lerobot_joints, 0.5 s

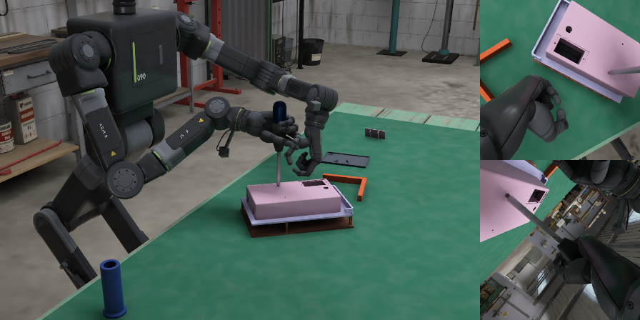R joints 25 6 -49 111 -36 -63 -46, 526 -22 223, 86 -50 -7, 48 86 -17, 0, tips 16 49 122, 23 58 124, 6 52 124, -10 38 75, -22 36 73. L joints 54 37 -57 82 81 -83 48, 449 138 83, -65 -42 -63, -72 9 69, 2, tips 18 -35 106, 18 -60 108, 7 -43 74, -10 -40 66, -21 -39 59. Torso joints 310. Base. Camera 1086 -1271 719, -46 81 -37, 87 49 -1
{"right_j1.pos": 24.8, "right_j2.pos": 5.7, "right_j3.pos": -49.0, "right_j4.pos": 110.7, "right_j5.pos": -35.9, "right_j6.pos": -63.2, "right_j7.pos": -45.8, "right_grip.pos": 0, "right_thumb_x.pos": 16.3, "right_thumb_y.pos": 49.2, "right_thumb_z.pos": 122.1, "right_index_x.pos": 22.9, "right_index_y.pos": 58.2, "right_index_z.pos": 124.3, "right_middle_x.pos": 5.7, "right_middle_y.pos": 51.9, "right_middle_z.pos": 124.0, "right_ring_x.pos": -9.5, "right_ring_y.pos": 37.7, "right_ring_z.pos": 74.8, "right_little_x.pos": -22.0, "right_little_y.pos": 36.2, "right_little_z.pos": 72.9, "left_j1.pos": 53.5, "left_j2.pos": 36.5, "left_j3.pos": -57.2, "left_j4.pos": 81.6, "left_j5.pos": 81.2, "left_j6.pos": -83.4, "left_j7.pos": 47.6, "left_grip.pos": 2, "left_thumb_x.pos": 17.6, "left_thumb_y.pos": -34.6, "left_thumb_z.pos": 106.3, "left_index_x.pos": 18.3, "left_index_y.pos": -60.2, "left_index_z.pos": 107.6, "left_middle_x.pos": 6.7, "left_middle_y.pos": -43.2, "left_middle_z.pos": 74.3, "left_ring_x.pos": -9.7, "left_ring_y.pos": -39.9, "left_ring_z.pos": 66.0, "left_little_x.pos": -21.0, "left_little_y.pos": -39.4, "left_little_z.pos": 59.4, "t1.pos": 310.5, "forward.pos": 0.0, "left.pos": 0.0, "turn_left.pos": 0.0}

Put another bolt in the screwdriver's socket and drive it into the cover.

{"right_j1.pos": 26.5, "right_j2.pos": 6.2, "right_j3.pos": -49.7, "right_j4.pos": 111.6, "right_j5.pos": -34.3, "right_j6.pos": -65.3, "right_j7.pos": -45.7, "right_grip.pos": 0, "right_thumb_x.pos": 15.5, "right_thumb_y.pos": 57.9, "right_thumb_z.pos": 118.2, "right_index_x.pos": 22.1, "right_index_y.pos": 54.2, "right_index_z.pos": 123.0, "right_middle_x.pos": 5.5, "right_middle_y.pos": 47.5, "right_middle_z.pos": 122.0, "right_ring_x.pos": -9.9, "right_ring_y.pos": 40.3, "right_ring_z.pos": 66.3, "right_little_x.pos": -21.4, "right_little_y.pos": 39.4, "right_little_z.pos": 59.7, "left_j1.pos": 53.5, "left_j2.pos": 36.5, "left_j3.pos": -57.2, "left_j4.pos": 81.5, "left_j5.pos": 81.2, "left_j6.pos": -83.3, "left_j7.pos": 47.5, "left_grip.pos": 2, "left_thumb_x.pos": 17.5, "left_thumb_y.pos": -34.2, "left_thumb_z.pos": 106.5, "left_index_x.pos": 18.3, "left_index_y.pos": -59.9, "left_index_z.pos": 107.5, "left_middle_x.pos": 6.6, "left_middle_y.pos": -43.3, "left_middle_z.pos": 73.8, "left_ring_x.pos": -9.7, "left_ring_y.pos": -39.9, "left_ring_z.pos": 66.0, "left_little_x.pos": -20.8, "left_little_y.pos": -39.5, "left_little_z.pos": 59.4, "t1.pos": 311.1, "forward.pos": 0.0, "left.pos": 0.0, "turn_left.pos": 0.0}
